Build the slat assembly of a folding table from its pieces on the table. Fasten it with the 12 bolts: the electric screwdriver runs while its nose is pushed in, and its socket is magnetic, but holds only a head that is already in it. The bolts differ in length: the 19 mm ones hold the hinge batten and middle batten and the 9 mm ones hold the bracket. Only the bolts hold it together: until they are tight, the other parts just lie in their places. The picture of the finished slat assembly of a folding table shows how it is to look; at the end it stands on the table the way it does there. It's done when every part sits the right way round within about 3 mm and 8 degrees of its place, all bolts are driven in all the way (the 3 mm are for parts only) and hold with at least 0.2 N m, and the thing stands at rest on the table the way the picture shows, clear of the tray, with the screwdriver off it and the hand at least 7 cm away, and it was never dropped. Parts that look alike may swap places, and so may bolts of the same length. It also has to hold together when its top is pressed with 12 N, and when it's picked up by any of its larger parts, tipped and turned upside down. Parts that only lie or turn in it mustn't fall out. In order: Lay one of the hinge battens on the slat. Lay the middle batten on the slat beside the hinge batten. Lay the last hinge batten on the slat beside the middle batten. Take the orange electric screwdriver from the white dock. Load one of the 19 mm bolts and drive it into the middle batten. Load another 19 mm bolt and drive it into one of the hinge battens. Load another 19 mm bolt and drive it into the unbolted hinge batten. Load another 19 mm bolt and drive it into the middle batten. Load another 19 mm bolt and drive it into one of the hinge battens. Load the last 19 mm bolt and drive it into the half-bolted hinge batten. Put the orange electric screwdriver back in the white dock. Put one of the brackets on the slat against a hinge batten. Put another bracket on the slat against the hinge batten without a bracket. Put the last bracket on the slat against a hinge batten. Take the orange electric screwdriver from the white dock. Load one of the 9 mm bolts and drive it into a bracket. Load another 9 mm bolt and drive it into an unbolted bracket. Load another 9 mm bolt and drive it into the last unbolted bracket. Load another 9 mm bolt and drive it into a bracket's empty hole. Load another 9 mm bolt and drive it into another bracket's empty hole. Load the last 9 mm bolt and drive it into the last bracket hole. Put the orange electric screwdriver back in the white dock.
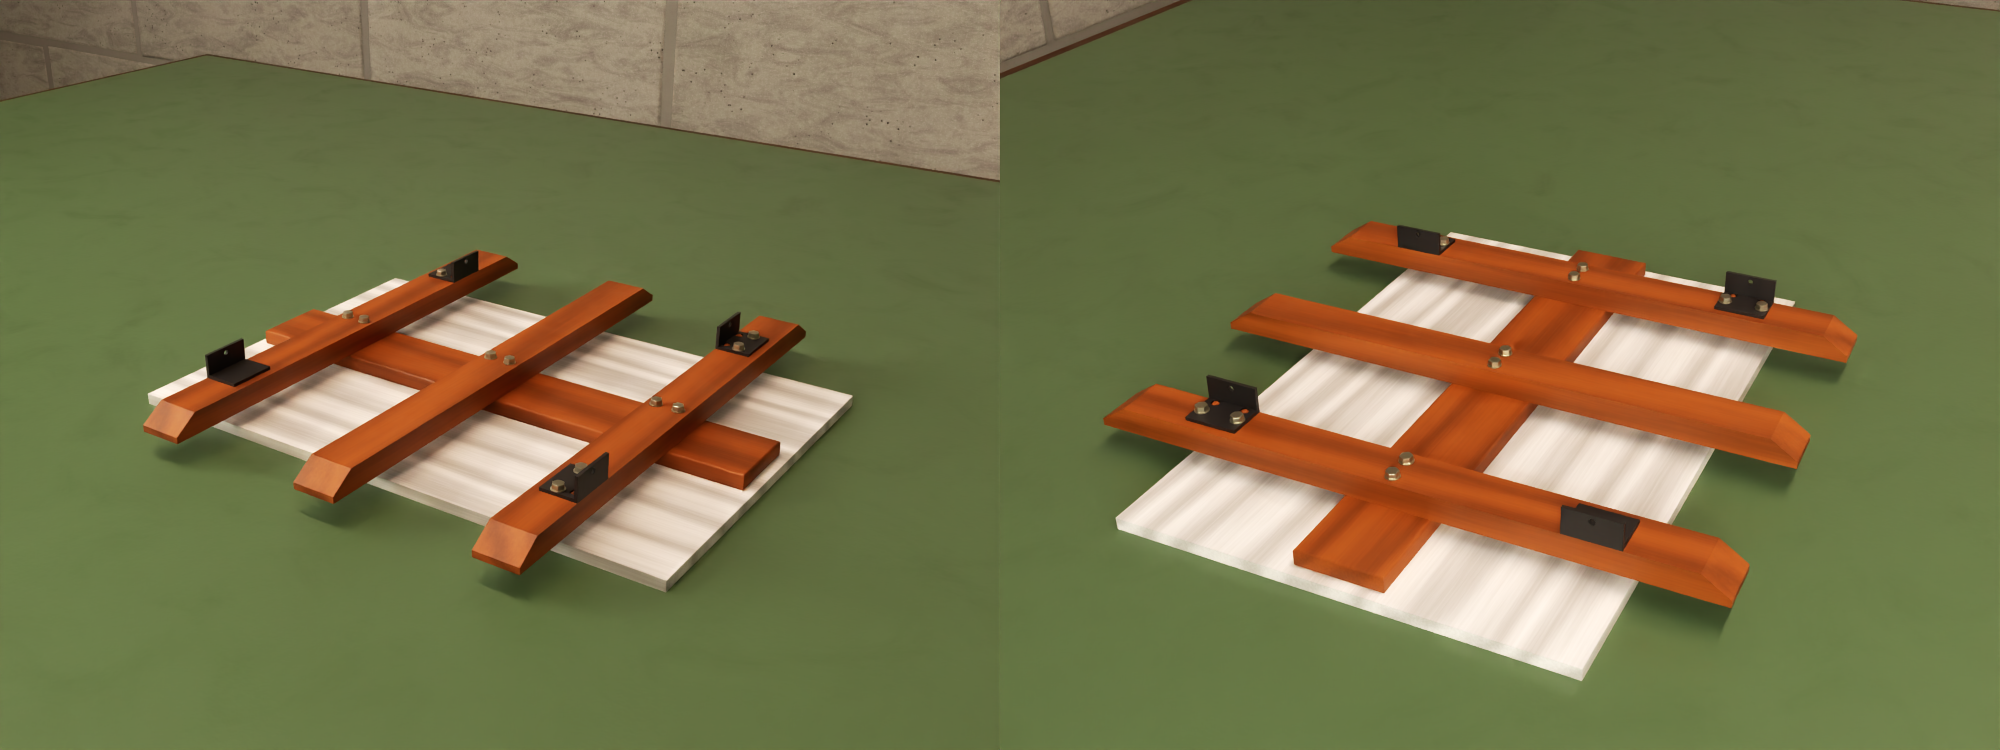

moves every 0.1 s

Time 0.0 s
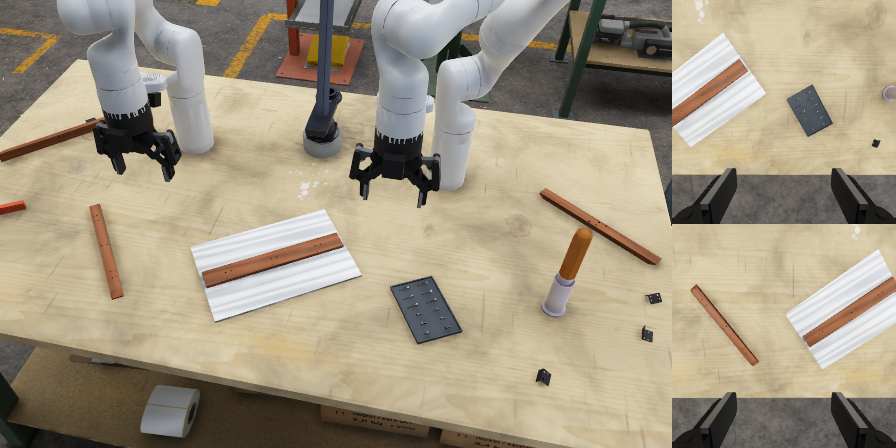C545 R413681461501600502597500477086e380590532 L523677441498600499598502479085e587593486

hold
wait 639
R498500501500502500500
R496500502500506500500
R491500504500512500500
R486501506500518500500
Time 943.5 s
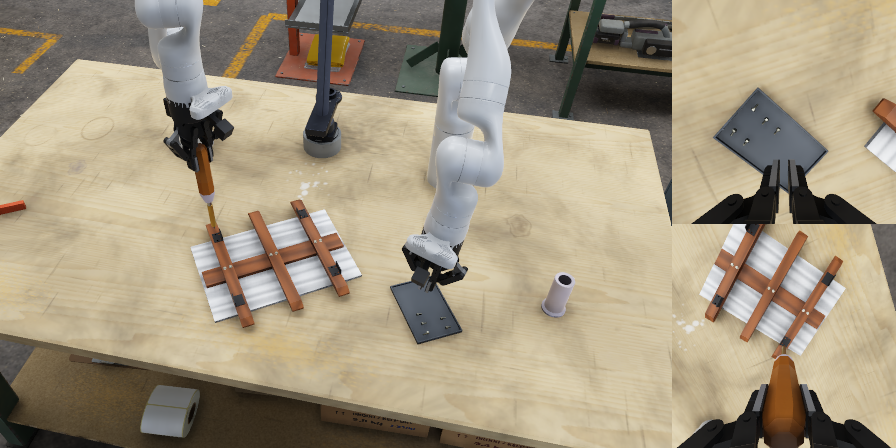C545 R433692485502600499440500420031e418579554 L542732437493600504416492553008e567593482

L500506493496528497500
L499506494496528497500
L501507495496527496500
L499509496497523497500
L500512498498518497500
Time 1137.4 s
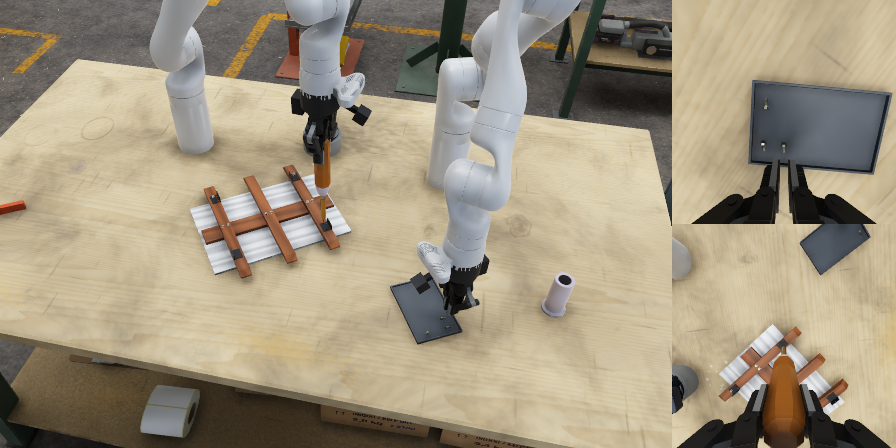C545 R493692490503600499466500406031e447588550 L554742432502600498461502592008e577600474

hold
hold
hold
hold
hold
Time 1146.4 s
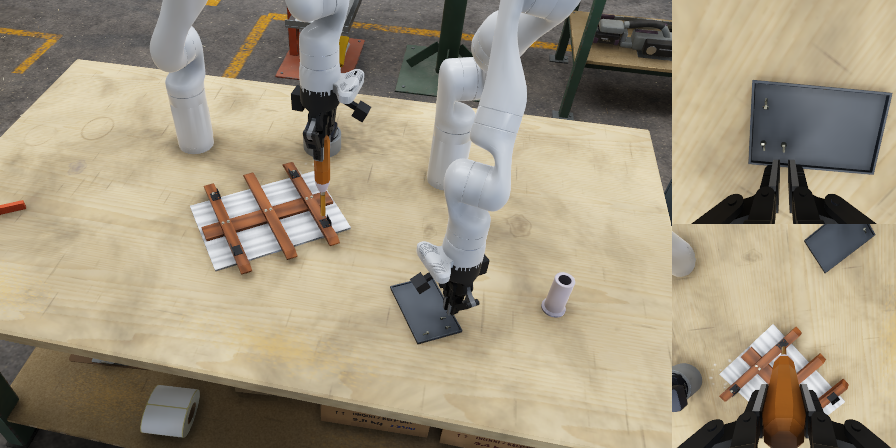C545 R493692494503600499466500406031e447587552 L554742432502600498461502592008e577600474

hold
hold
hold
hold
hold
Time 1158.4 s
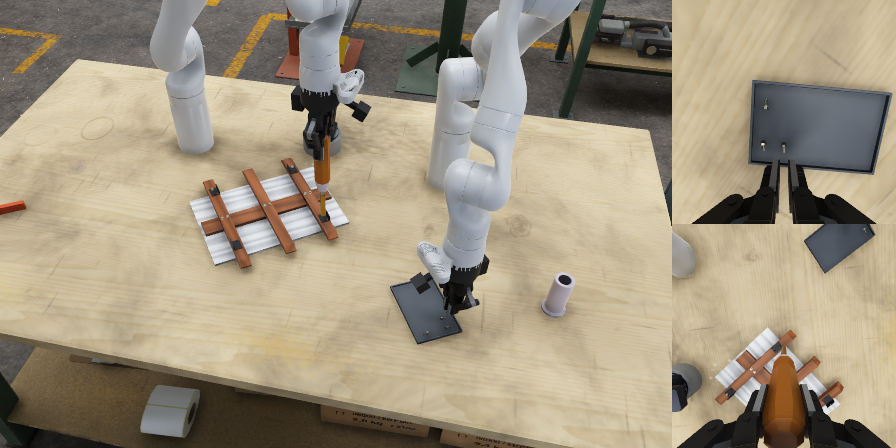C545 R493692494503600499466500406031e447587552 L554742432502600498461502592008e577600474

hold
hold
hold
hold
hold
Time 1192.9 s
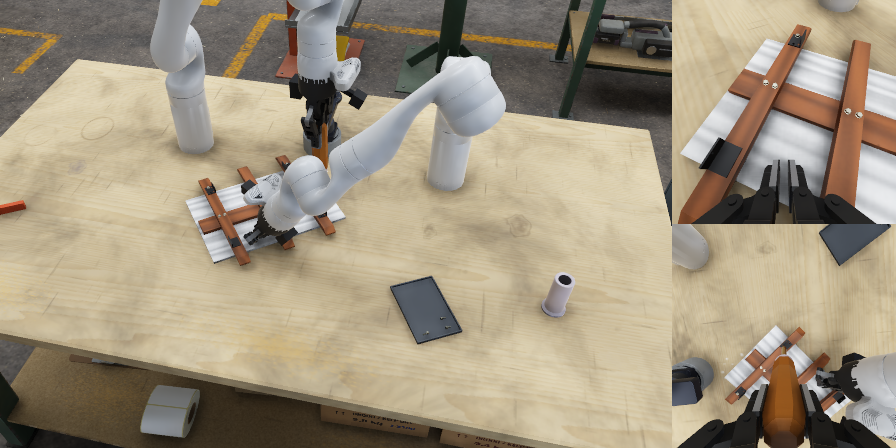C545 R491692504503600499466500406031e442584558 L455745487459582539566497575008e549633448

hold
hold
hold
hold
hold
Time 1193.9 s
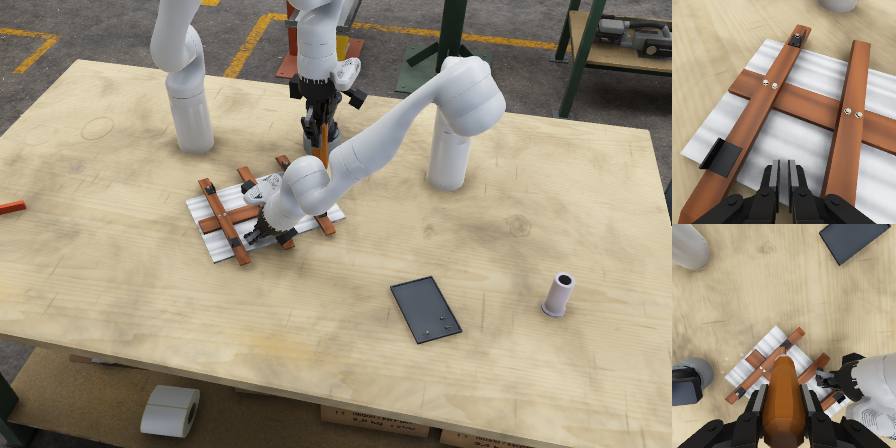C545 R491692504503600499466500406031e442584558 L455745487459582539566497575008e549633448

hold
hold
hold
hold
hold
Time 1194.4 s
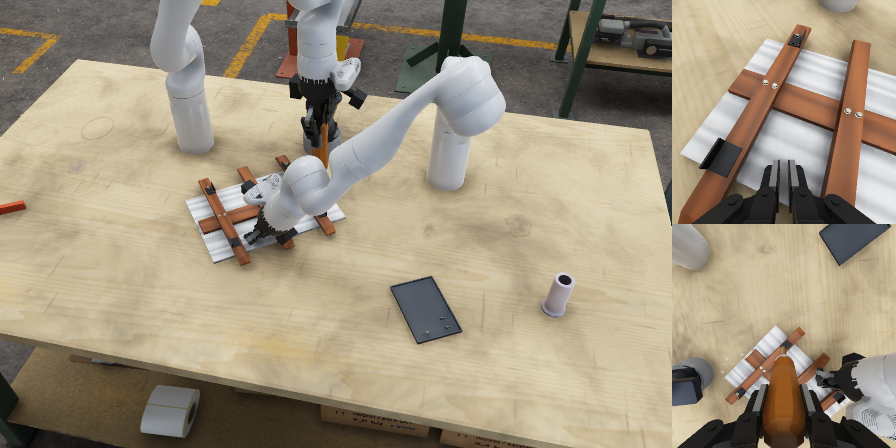C545 R491692504503600499466500406031e442584558 L455745487459582539566497575008e549633448

hold
hold
hold
hold
hold
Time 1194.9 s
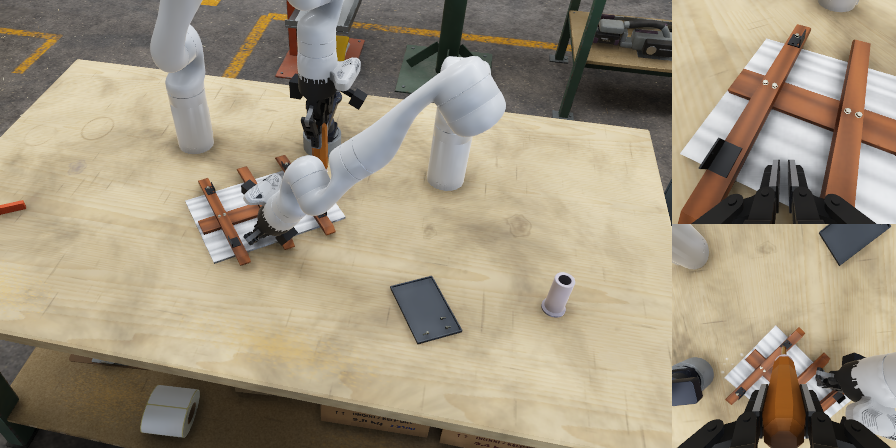C545 R491692504503600499466500406031e442584558 L455745487459582539566497575008e549633448

hold
hold
hold
hold
hold
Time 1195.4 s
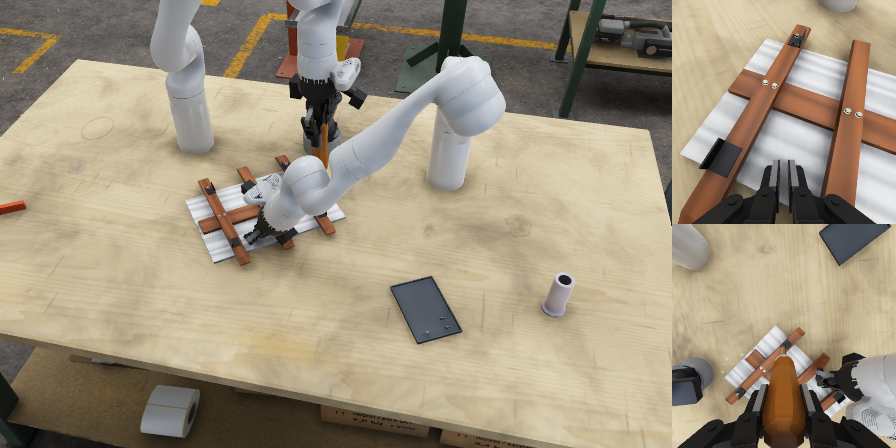C545 R491692504503600499466500406031e442584558 L455745487459582539566497575008e549633448

hold
hold
hold
hold
hold
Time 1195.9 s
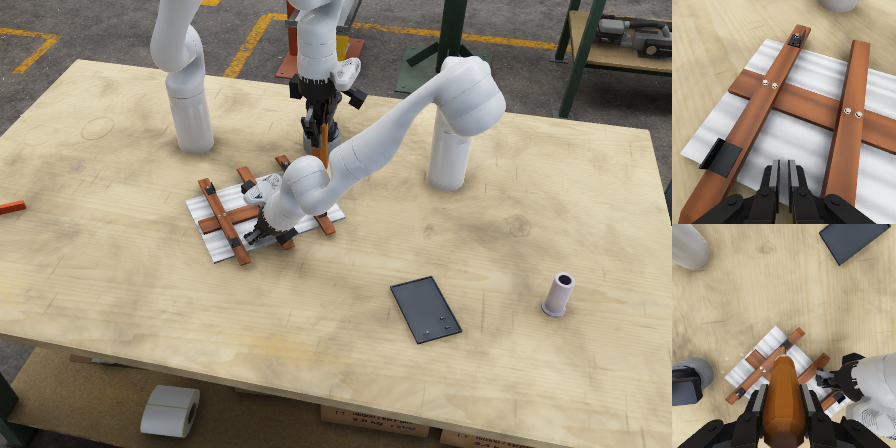C545 R491692504503600499466500406031e442584558 L455745487459582539566497575008e549633448

hold
hold
hold
hold
hold
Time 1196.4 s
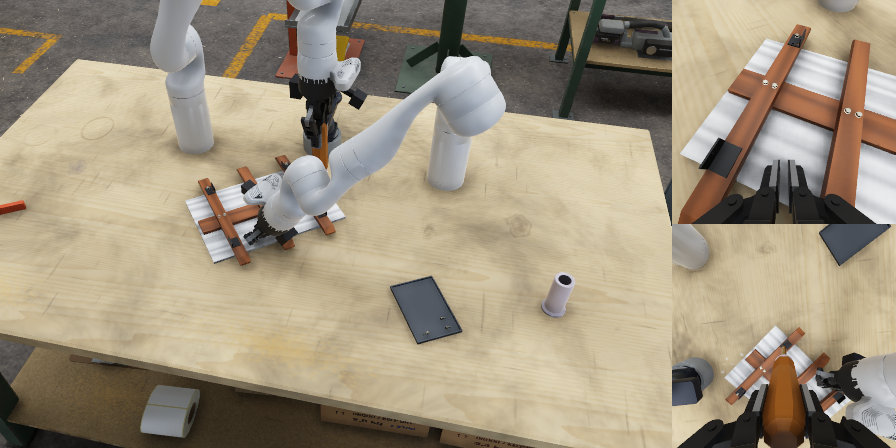C545 R491692504503600499466500406031e442584558 L455745487459582539566497575008e549633448

hold
hold
hold
hold
hold
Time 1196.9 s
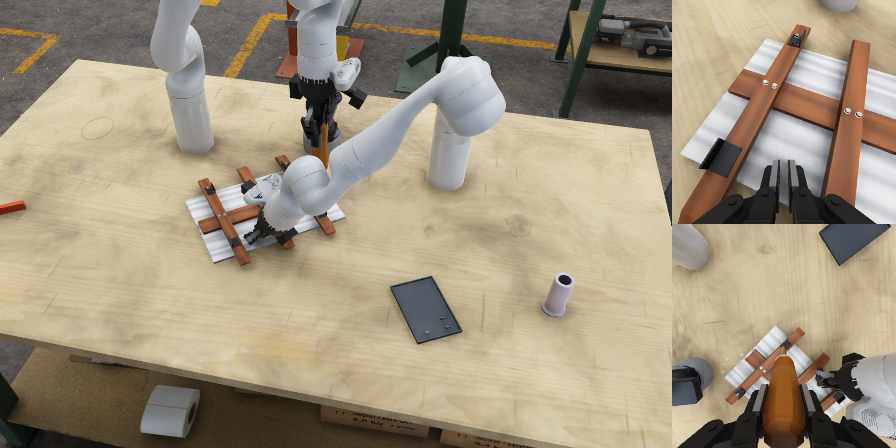C545 R491692504503600499466500406031e442584558 L455745487459582539566497575008e549633448

hold
R499501501
R498503501
R496504501
R496505500
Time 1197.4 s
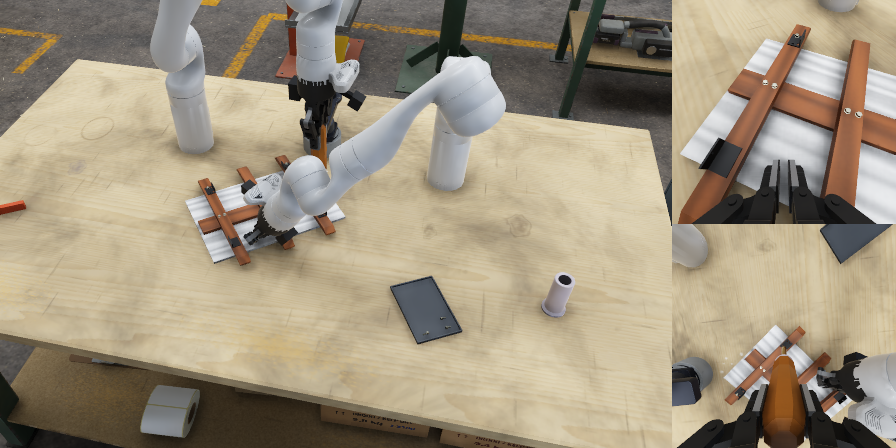C545 R490694504502600499466500406031e442584558 L455745487459582539566497575008e549633448

R497506500
R498506501
R499504501
R500502500
R500502500
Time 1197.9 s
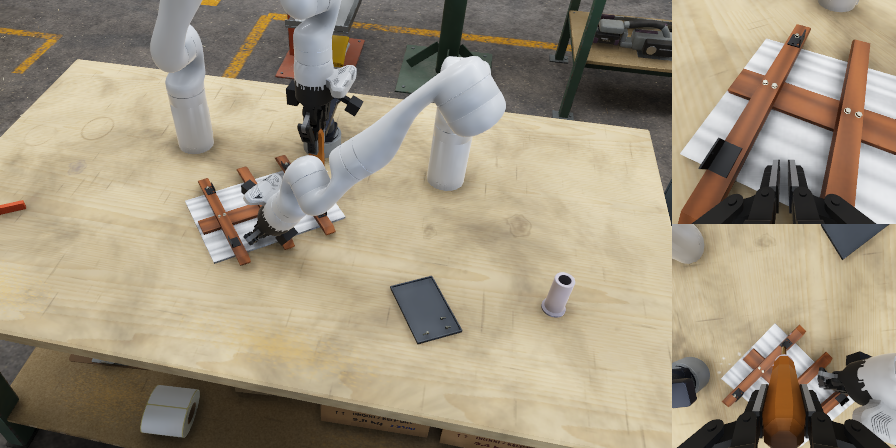C545 R489697504503600499466500406031e442584558 L455745487459582539566497575008e549633448

R500502500
R500501500
hold
R500500500
R500500500
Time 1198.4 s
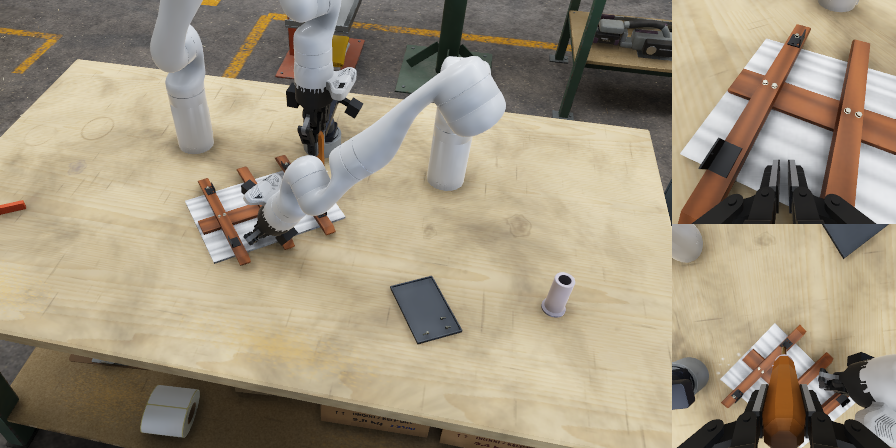C545 R489698504503600499466500406031e442584557 L455745487459582539566497575008e549633448

hold
hold
hold
hold
hold
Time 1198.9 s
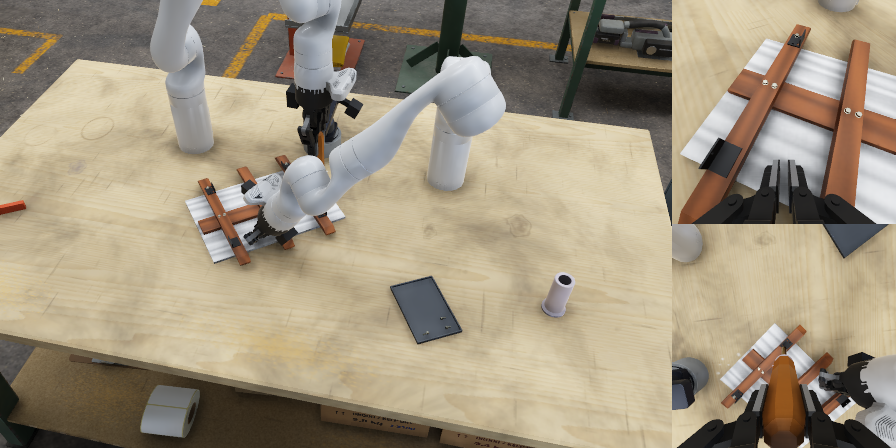C545 R489698504503600499466500406031e443584557 L455745487459582539566497575008e549633448

hold
hold
hold
hold
hold
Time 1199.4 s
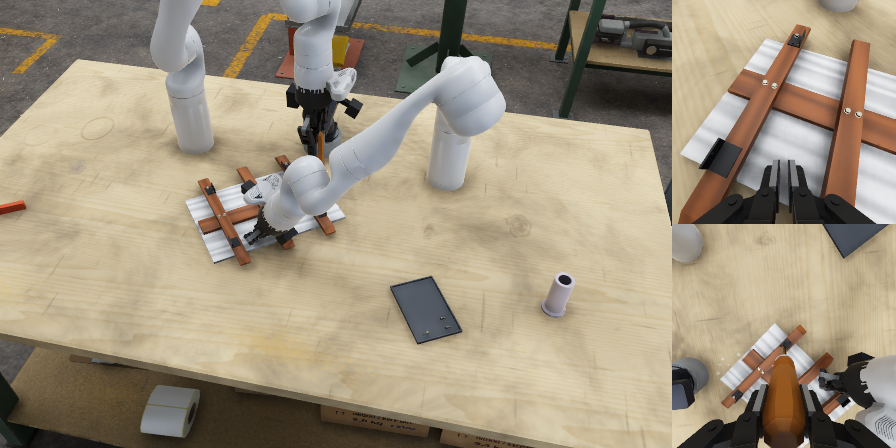C545 R489698504503600499466500406031e443584557 L455745487459582539566497575008e549633448

hold
hold
hold
hold
hold
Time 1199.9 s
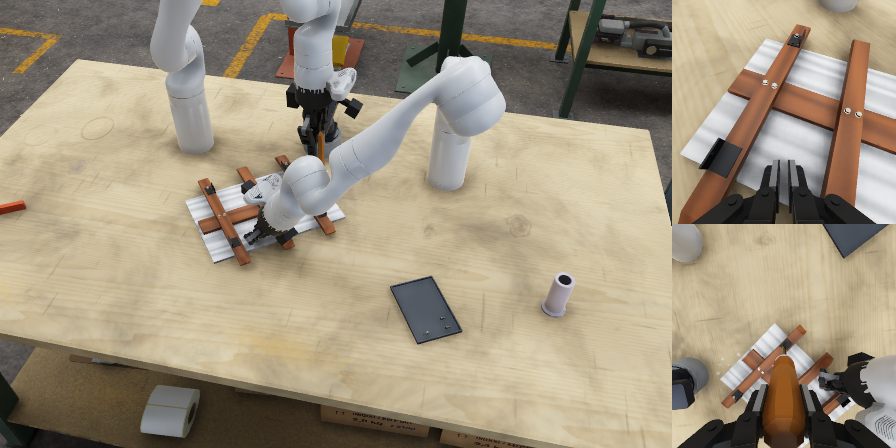C545 R489698504503600499466500406031e443584557 L455745487459582539566497575008e549633448

hold
hold
hold
hold
hold
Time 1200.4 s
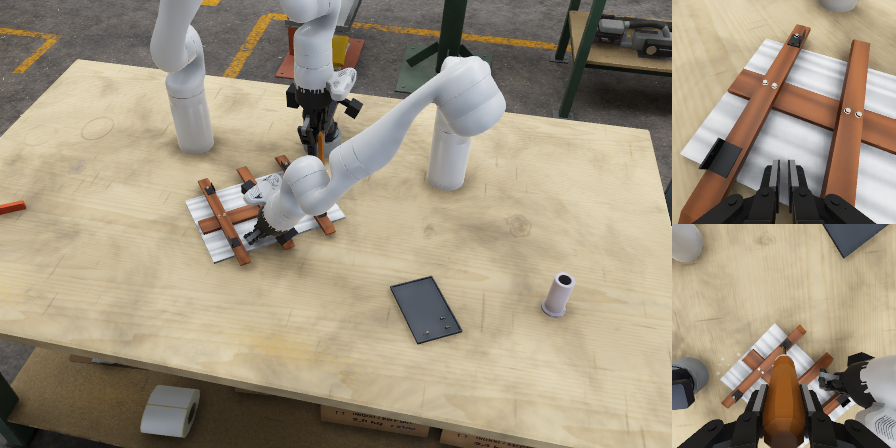C545 R489698504503600499466500406031e443584557 L455745487459582539566497575008e549633448

hold
R500500500
R500501500
R499503501
R499504501
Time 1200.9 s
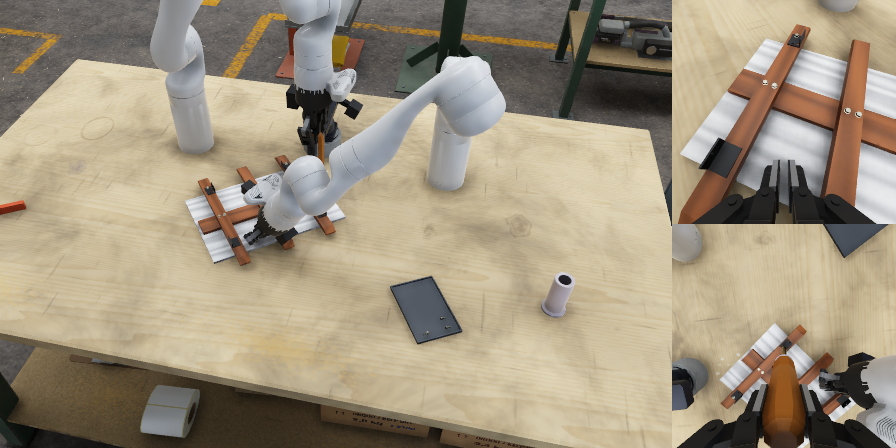C545 R489699504503600499466500406031e443584557 L455745487459582539566497575008e549633448

R499505501
hold
hold
hold
R499504501
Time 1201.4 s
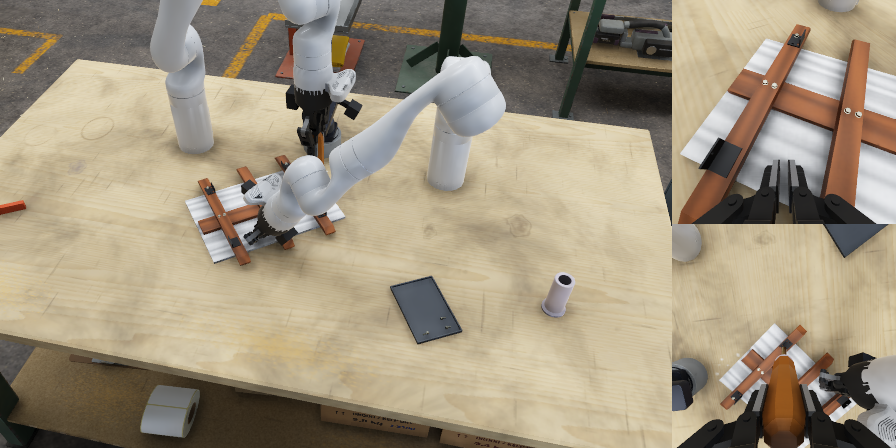C545 R489699504503600499466500406031e442584557 L455745487459582539566497575008e549633448

hold
hold
R500504500
hold
hold
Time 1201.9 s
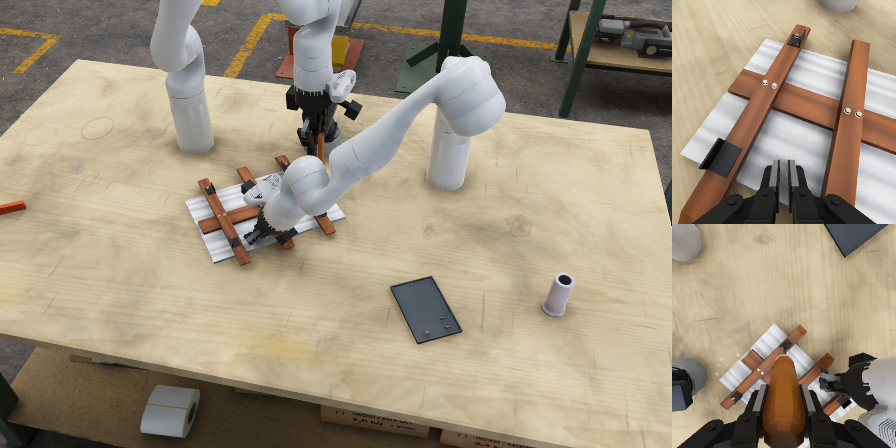C545 R489699504503600499466500406031e443584557 L455745487459582539566497575008e549633448

R499504501
hold
hold
hold
hold
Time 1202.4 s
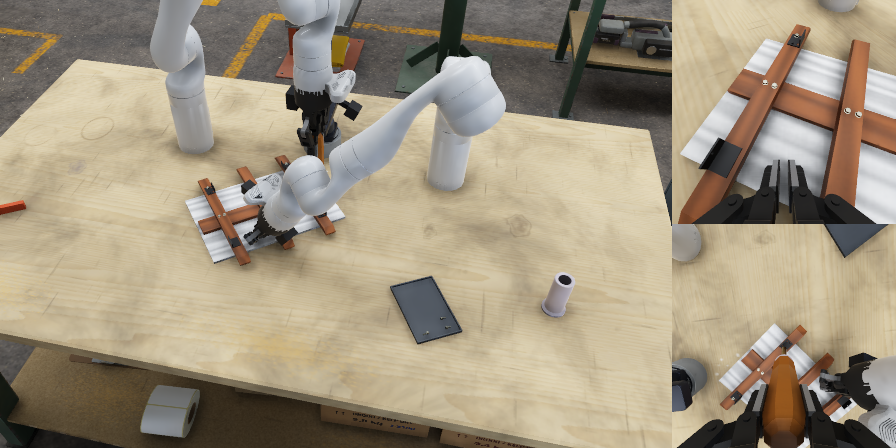C545 R489699504503600499466500406031e442584557 L455745487459582539566497575008e549633448

hold
hold
R500504501
hold
hold
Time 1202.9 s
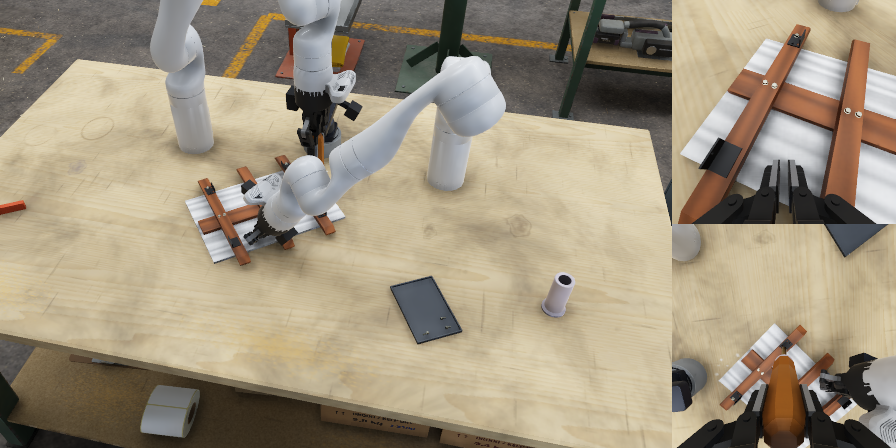C545 R489700504503600499466500406031e443584557 L455745487459582539566497575008e549633448

R499504501
hold
hold
hold
hold
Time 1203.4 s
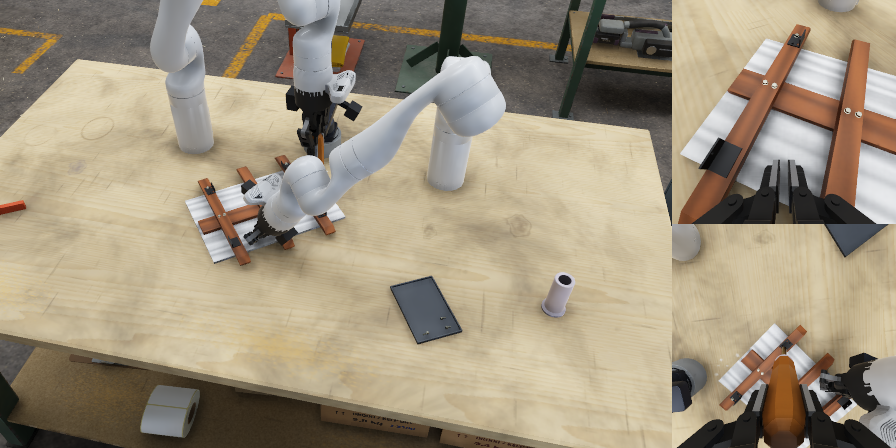C545 R489700504503600498466500406031e443584557 L455745487459582539566497575008e549633448

R499504500
hold
hold
R500504501
hold
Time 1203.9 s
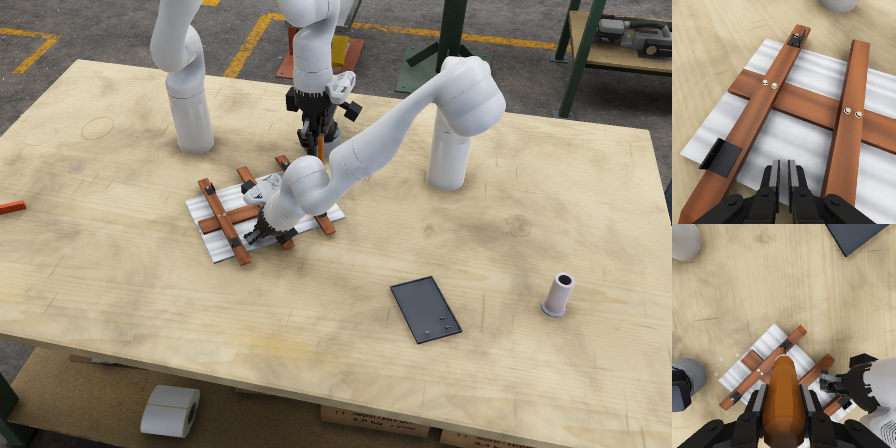C545 R489700504503600499466500406031e443584557 L455745487459582539566497575008e549633448

hold
hold
hold
hold
hold
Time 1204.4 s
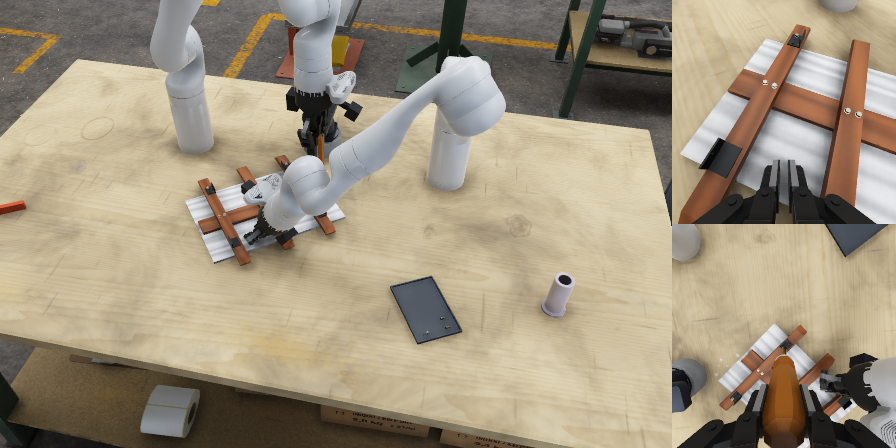C545 R489700504503600499466500406031e443584557 L455745487459582539566497575008e549633448

R499505501
hold
hold
hold
hold
